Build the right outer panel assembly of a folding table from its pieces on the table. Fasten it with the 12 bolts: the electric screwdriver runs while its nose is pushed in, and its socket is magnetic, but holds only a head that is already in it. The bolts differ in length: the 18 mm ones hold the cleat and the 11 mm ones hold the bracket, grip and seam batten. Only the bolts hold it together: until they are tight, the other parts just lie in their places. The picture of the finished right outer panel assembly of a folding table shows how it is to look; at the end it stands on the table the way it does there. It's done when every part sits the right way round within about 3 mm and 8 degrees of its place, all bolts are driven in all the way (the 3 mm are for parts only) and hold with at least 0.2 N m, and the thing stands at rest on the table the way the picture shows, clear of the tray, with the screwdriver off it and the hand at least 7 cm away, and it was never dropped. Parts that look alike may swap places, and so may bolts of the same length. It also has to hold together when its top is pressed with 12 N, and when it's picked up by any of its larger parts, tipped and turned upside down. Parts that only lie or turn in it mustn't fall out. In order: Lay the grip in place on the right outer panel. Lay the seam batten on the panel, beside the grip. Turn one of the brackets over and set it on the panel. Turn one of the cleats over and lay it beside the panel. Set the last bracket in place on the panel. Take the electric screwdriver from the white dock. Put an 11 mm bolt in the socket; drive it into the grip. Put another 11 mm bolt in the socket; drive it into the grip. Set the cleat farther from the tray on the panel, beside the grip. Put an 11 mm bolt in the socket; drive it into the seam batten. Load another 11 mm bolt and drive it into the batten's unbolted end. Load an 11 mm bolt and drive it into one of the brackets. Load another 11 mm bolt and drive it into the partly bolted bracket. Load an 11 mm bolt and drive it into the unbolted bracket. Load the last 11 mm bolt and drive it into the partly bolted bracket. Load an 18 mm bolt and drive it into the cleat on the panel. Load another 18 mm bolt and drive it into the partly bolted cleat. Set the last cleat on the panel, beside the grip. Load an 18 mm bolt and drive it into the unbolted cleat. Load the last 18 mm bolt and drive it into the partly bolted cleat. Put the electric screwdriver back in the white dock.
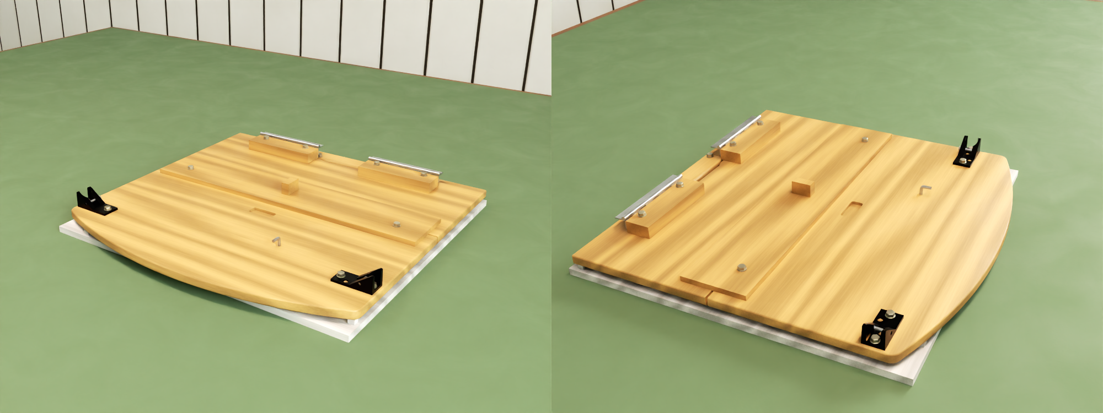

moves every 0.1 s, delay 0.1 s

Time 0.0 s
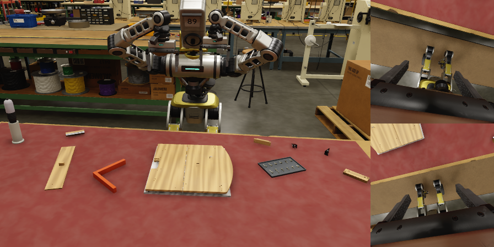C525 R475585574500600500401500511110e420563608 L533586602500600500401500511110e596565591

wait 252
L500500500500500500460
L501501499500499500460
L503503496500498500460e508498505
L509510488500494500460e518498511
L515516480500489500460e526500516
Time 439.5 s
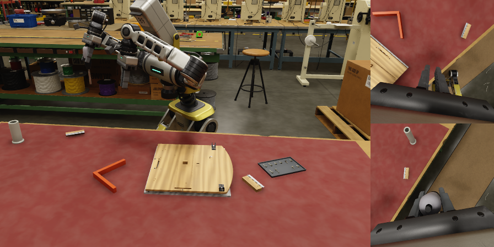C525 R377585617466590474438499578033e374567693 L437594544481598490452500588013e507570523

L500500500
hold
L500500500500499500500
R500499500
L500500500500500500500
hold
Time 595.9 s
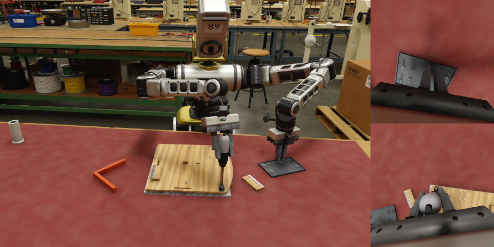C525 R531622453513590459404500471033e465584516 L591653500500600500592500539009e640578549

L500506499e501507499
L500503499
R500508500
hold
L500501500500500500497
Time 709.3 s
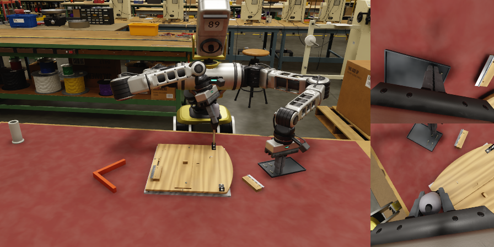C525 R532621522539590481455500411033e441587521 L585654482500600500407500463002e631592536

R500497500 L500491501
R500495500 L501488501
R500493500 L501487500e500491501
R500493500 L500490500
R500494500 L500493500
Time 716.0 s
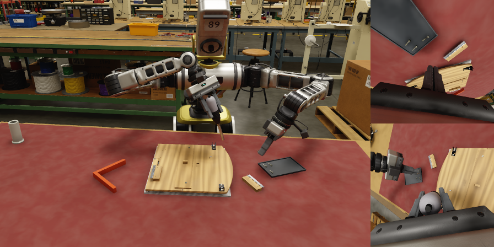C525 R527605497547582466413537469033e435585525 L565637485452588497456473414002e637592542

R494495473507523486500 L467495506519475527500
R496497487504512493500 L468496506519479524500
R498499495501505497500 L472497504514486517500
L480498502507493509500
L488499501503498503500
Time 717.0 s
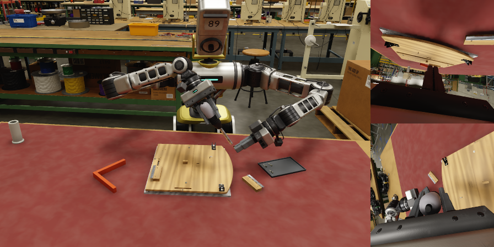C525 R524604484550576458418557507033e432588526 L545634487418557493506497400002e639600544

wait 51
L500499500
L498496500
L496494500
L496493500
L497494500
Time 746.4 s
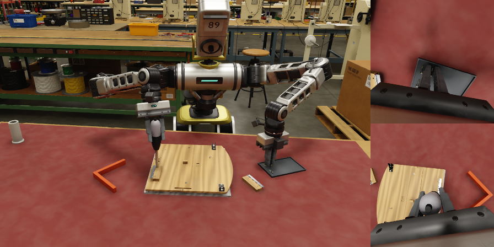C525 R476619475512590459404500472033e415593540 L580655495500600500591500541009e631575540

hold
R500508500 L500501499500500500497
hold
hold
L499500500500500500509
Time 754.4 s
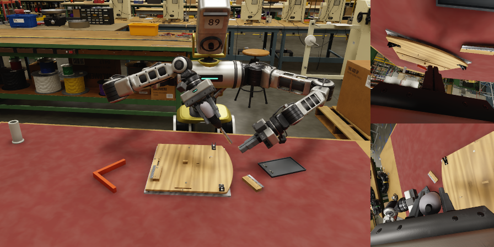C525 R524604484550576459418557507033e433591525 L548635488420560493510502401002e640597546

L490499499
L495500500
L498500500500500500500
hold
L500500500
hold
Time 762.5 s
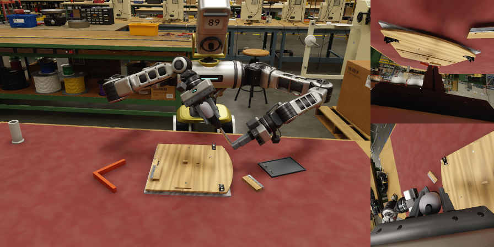C525 R524604484550576459418557507033e433591525 L542631488419558493507497400002e638598543

R501499500498498499500 L500498501502502493500
R501499500496494499500 L500498501503504494500
R502499499493490499500 L499499500505507496500
R503499500490487500500 L499499500507510499500
R503499500489485500500 L499499501508511500500
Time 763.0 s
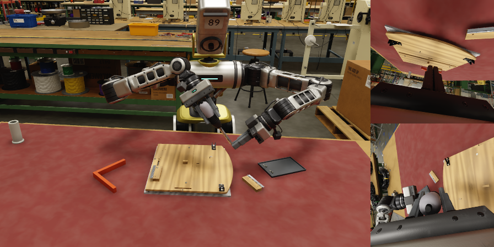C525 R524603484553574458418557496033e432592526 L543631488425567500501501400002e634594539

R503499500490484499500 L499498501507511501500
R502499499490484499500 L498499501507512501500
R503498500489485499500 L498499501508512501500
R502498500489485499500 L499500501508511500500
R502497501489485499500 L499499501507511500500
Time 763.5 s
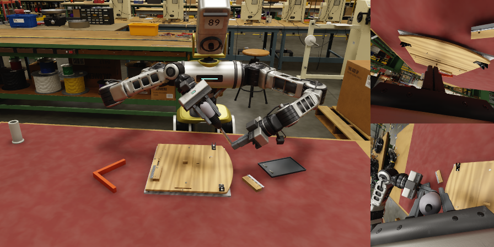C525 R525603484565566462424554463033e428597528 L543631488428564525480515403002e626596532

R502498500490486499500 L499500501507510500500
R502499500492488499500 L499500501507509500500
R501499500495492499500 L499500501504506500500
hold
hold
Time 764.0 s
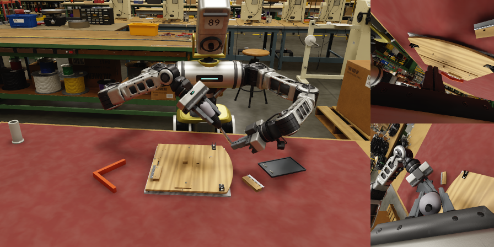C525 R526602484574560468436546438033e426600530 L542631488433560543465526410001e616597526

hold
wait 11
L499501501500500500514
L499501501500500500512
hold
hold
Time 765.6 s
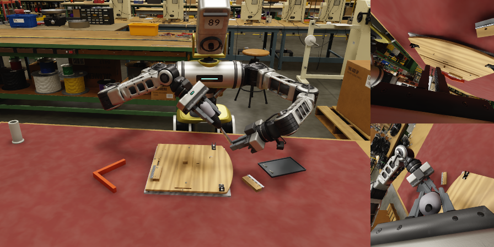C525 R526602484574559468437546438033e426600530 L542631488433560544464526410014e616597526

L501500500
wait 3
L502500499
L505500498
L510498496
L516496493
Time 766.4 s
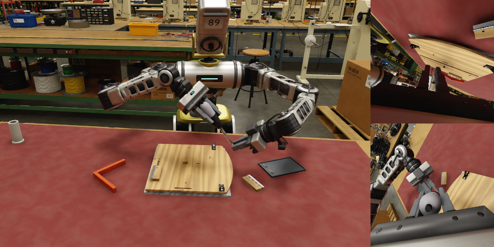C525 R526602484574559468437546438033e426600530 L544631487433560544464526410014e616597526

R499500500 L516494492
R497500499500501501500 L510496495
R490501496501503503500 L505497497
R477502490504507508500 L508494497498501500500
R463504484506512513500 L512490498492504500500
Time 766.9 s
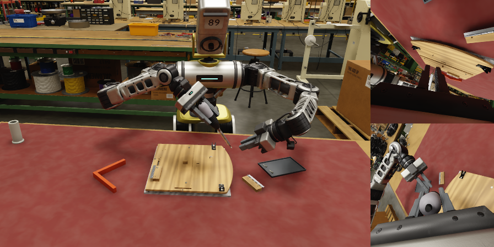C525 R523603483571562467433545441033e426600530 L550628485433560544464526410014e617596526

R450503479506516516500 L516489503483509499500e515485508
R443503477506519518500 L518489509474515497500
R441504476506520519500 L518489514467521496500
R441506476506521520500 L518490517465525494500
R441504477505521519500 L519489519466527491500
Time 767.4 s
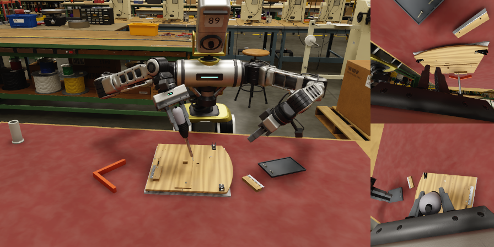C525 R495606471535584458407524471033e423590532 L559623489447580529442490419014e626589532

R448504480503518517500 L519489519467528489500
R461507485502514513500 L519490519470530487500
R476509490501509509500 L519490519473532485500e513485517
R489507495 L519488519475533483500
R497504499500501501500 L518488518478531481500
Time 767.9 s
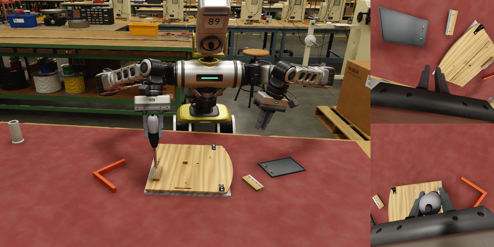C525 R474610462502590457400501497033e424586532 L569617499477597498406477476014e636582542

R500501500 L515489515483526483500
L512493510488519486500
L507496506494511492500
L503498503498504497500
L501500501500501499500
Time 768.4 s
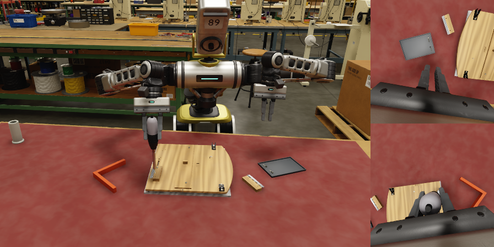C525 R474610462502590457400501497033e424587532 L575613505497598479401500515014e639578547

hold
L500500500
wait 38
R500501501
R501503501500500501500
R500506500
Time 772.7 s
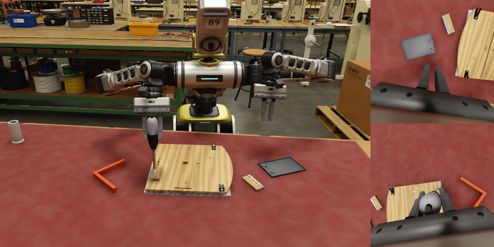C525 R474611462502590457400501497033e424587532 L575613505497598480401500515014e639578547

R501507500
R500506501
R500503501
hold
R500501500
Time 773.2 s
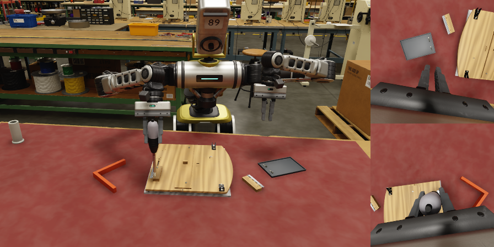C525 R474614462501590457400500497033e424588532 L575613505497598480401500515014e639578547

hold
R500501501
hold
R500501500
hold
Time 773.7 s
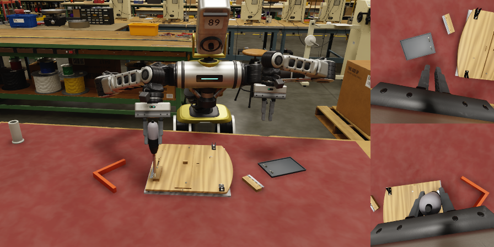C525 R474615462501590457400500497033e423588532 L575613505497598480401500515014e639578547

hold
hold
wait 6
R500502501
R500506501
R500508500
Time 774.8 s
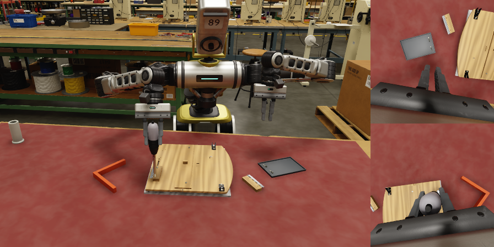C525 R474616462501590457400500497033e423589532 L575613505497598480401500515014e639578547

R500507500
R500509500
R500509500
R500508500
hold
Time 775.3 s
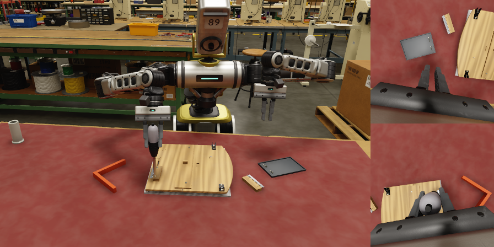C525 R474618462501590457400500497033e423590532 L575613505497598479401500515014e639578547

R500508500
hold
hold
hold
hold
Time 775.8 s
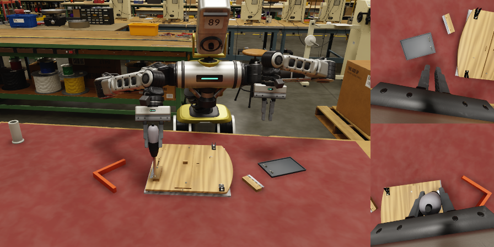C525 R474618462501590456400500497033e423590533 L575613505497598479401500515014e639578547

hold
hold
R500508499
hold
hold
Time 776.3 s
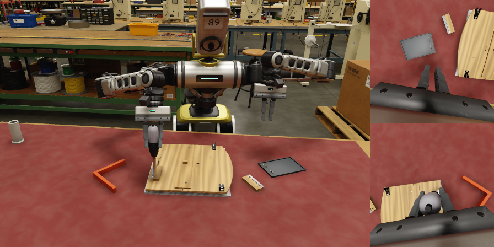C525 R474618462501590457400500497033e423590533 L575613505497598479401500515014e639578547

R500508500
hold
hold
hold
R500509499
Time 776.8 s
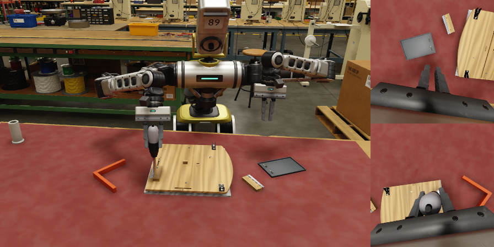C525 R474618462501590456400500497033e423590533 L575613505497598479401500515014e639578547

hold
hold
hold
R500509500
hold
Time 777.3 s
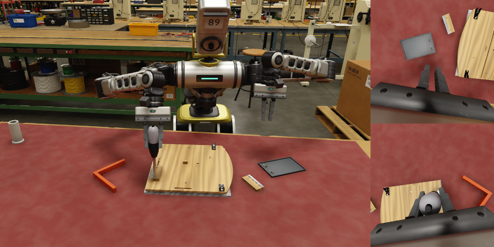C525 R474618462501590457400500497033e423590532 L575613505497598479401500515014e639578547

hold
hold
hold
hold
hold
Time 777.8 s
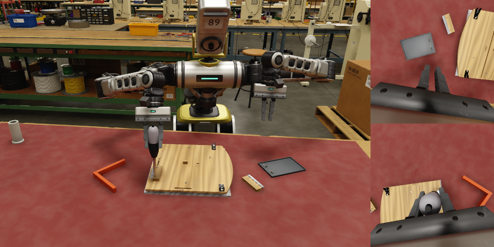C525 R474619462501590456400500497033e423590533 L575613505497598479401500515014e639578547

hold
hold
hold
hold
hold
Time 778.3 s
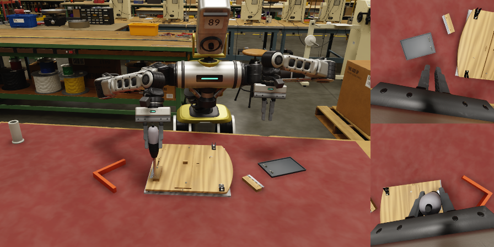C525 R474619462501590456400500497033e423590533 L575613505497598479401500515014e639578547

R500508499
hold
R500508500
R500508500
hold
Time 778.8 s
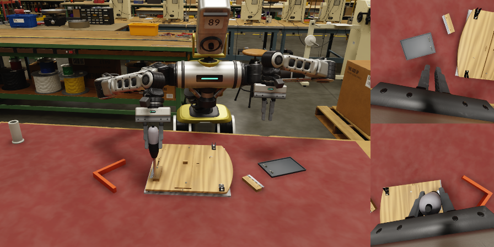C525 R474619462501590456400500497033e423590533 L575613505497598479401500515014e639578547

hold
hold
hold
Re501509499
Le500498501
